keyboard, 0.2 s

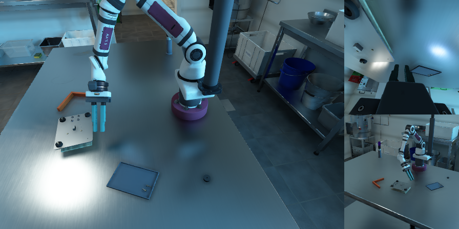R -271 515 476, -1 76 -65, 100 3 3, 16. Camera 588, 0 68 73, 100 0 0

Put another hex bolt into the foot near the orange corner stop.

> d26 f2 s25 i5 q6 j1
